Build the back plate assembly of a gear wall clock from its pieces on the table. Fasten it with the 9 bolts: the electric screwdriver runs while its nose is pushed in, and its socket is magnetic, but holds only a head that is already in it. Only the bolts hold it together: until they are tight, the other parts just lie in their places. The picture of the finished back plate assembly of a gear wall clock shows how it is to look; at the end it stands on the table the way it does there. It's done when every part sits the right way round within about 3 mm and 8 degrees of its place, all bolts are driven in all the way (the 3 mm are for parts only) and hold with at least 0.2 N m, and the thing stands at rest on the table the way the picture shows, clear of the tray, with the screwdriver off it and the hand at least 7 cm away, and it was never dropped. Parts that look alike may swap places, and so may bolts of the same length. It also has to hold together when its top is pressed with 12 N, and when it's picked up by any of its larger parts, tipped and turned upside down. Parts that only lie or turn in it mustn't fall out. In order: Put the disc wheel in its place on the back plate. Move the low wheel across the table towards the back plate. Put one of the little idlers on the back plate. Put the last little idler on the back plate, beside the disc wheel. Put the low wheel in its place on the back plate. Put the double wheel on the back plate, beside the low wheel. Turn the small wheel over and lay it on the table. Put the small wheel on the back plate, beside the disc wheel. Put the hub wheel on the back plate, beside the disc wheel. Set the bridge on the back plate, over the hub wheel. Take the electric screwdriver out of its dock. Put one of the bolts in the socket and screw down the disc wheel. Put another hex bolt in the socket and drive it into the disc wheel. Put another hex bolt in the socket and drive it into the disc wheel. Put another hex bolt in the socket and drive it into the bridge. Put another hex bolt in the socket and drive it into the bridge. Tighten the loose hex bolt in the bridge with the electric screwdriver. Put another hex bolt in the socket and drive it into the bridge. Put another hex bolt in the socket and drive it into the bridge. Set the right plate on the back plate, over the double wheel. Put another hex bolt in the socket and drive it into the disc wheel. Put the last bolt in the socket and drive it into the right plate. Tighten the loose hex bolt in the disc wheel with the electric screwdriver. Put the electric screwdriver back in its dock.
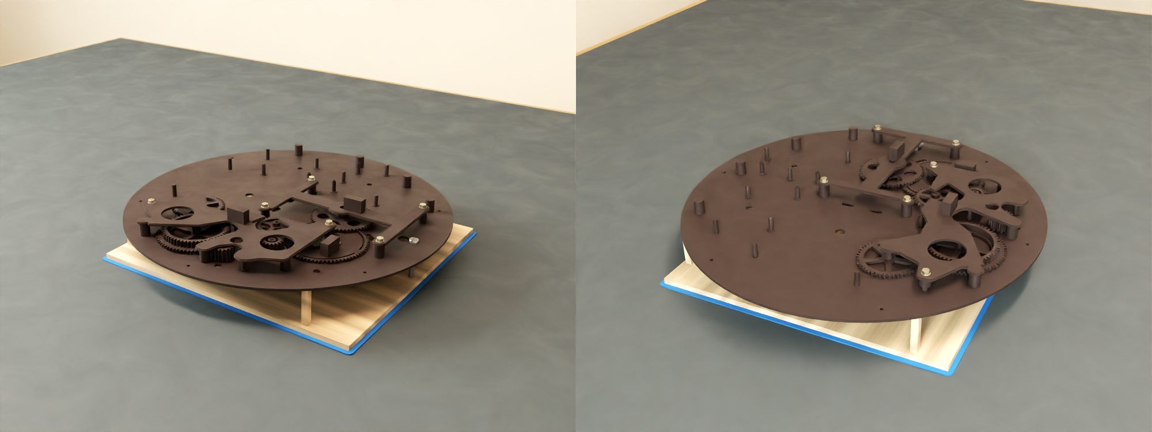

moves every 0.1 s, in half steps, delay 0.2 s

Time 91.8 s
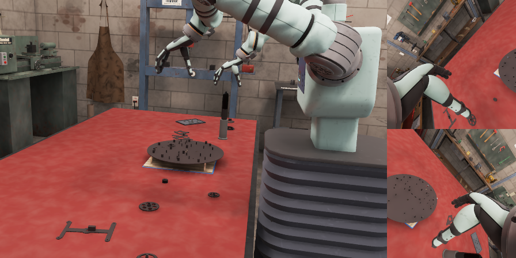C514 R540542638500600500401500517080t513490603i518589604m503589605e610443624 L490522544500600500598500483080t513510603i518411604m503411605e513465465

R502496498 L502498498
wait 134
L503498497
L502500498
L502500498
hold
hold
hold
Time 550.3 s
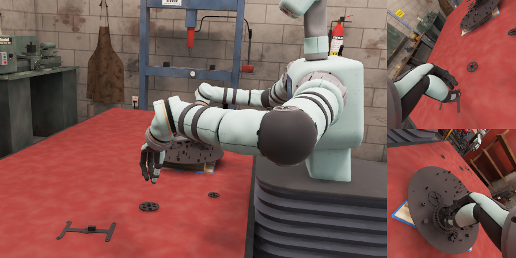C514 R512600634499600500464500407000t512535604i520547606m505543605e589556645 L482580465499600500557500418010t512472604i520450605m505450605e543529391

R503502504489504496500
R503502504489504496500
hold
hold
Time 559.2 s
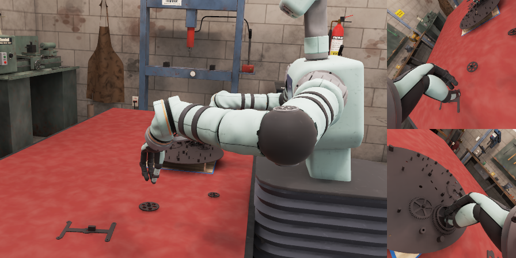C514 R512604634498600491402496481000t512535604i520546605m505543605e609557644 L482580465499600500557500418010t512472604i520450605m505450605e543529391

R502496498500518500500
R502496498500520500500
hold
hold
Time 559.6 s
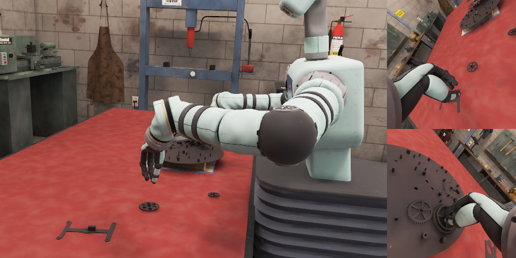C514 R512604634497600492400496493000t512535604i520546605m505543605e610557644 L482580465499600500557500418010t512472604i520450605m505450605e543529391

hold
hold
hold
hold
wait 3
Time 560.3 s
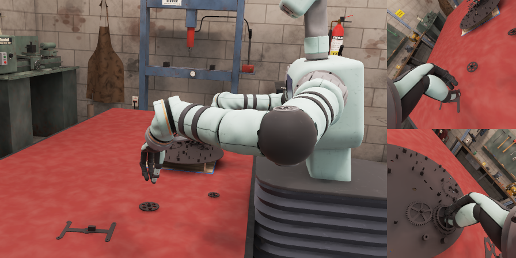C514 R512604634497600492400496494000t512535604i520546605m505543605e610558644 L482580465499600500557500418010t512472604i520450605m505450605e543529391

hold
hold
hold
hold
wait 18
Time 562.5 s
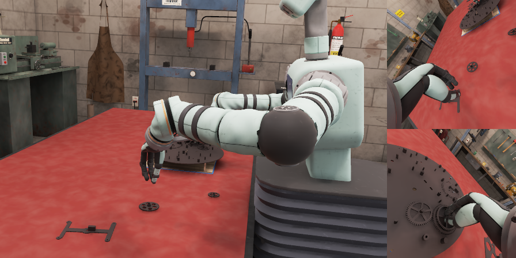C514 R512604634497600492400496494000t512535604i520546605m505543605e610558644 L482580465499600500557500418010t512472604i520450605m505450605e543529391

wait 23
R502496498500500502500
R504492497503500506500
R506490497505500507500
R504494497505492505500
R502498498500482502500
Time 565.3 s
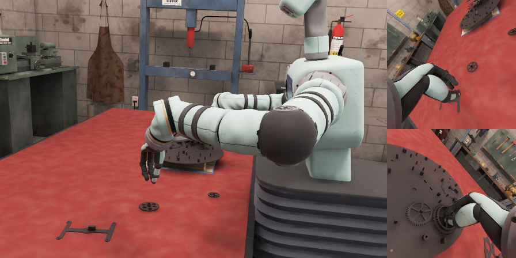C514 R512603634494600493400494494000t512535604i520546605m505543605e612558643 L482580465499600500557500418010t512472604i520450605m505450605e543529391

R500500500500476500500
R500500500500476500500
R502498498500482500500
R502498498500488500500
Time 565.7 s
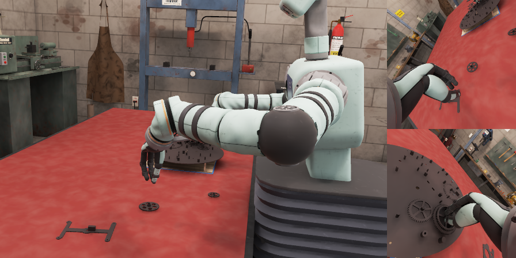C514 R512603634493600494402492480000t512535604i520546605m505543605e610557644 L482580465499600500557500418010t512472604i520450605m505450605e543529391

R502498498500482500500
R502498500500472500500
R502496498500478500500
R502496498500488500500
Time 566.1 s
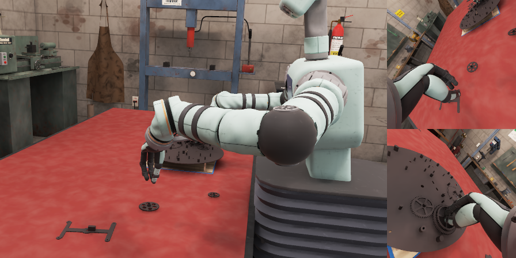C514 R512604634494600493406492466000t512535604i520546605m505543605e608556644 L482580465499600500557500418010t512472604i520450605m505450605e543529391

R502496498500482500500
R502496498500472500500
R502496498500478500500
R502498498500488500500
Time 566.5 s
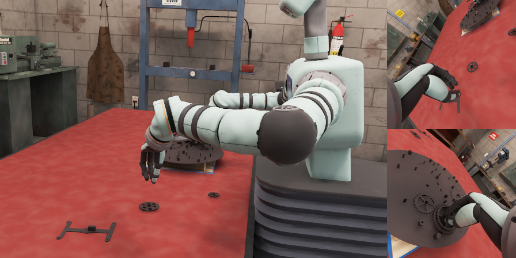C514 R512604634496600492413492452000t512535604i520546605m505543605e605557645 L482580465499600500557500418010t512472604i520450605m505450605e543529391

R502498498500482500500
R502498498502472500500
R502498498502478500500
R502498498500486500500
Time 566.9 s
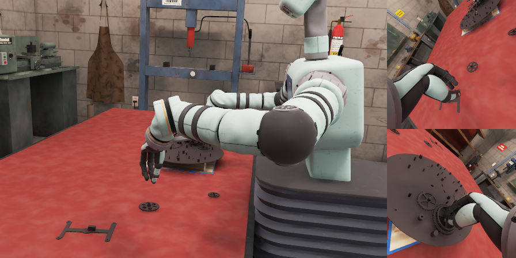C514 R512604634497600491421492439000t513535604i520546605m505543605e601557645 L482580465499600500557500418010t512472604i520450605m505450605e543529391

R502498498500482498500
R502498500500472498500
R502498500500478500500
R502498498500488500500
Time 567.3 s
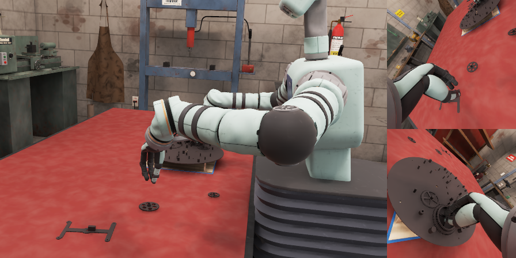C514 R512604635499600491432493428000t513535604i520546605m505542604e597557645 L482580465499600500557500418010t512472604i520450605m505450605e543529391

R502498498500482500500
R502498498502472500500
R502498498502478500500
R502498498500488500500
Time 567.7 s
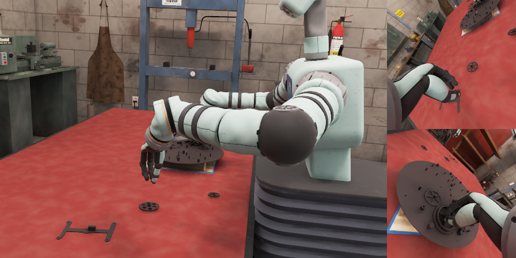C514 R512604635500600491444492418000t513535604i520546605m505542604e592557645 L482580465499600500557500418010t512472604i520450605m505450605e543529391

R502498498500484500500
R502500498500478500500
R502500498500486500500
hold
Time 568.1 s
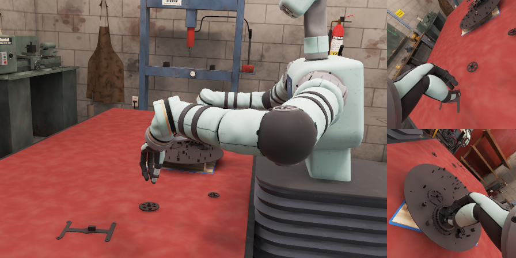C514 R512604635501600491456492411000t513535604i520546605m505542604e588557644 L482580465499600500557500418010t512472604i520450605m505450605e543529391

hold
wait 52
R502498498502500500500
R502496498506500501500
R501494496511500502500
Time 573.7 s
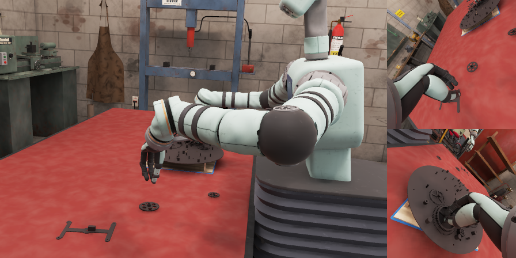C514 R512604635501600491460492409000t514535604i520546605m505542604e588557644 L482580465499600500557500418010t512472604i520450605m505450605e543529391

R502492498
R502490498502502500500
R502494498500510500500
R502498498500518500500
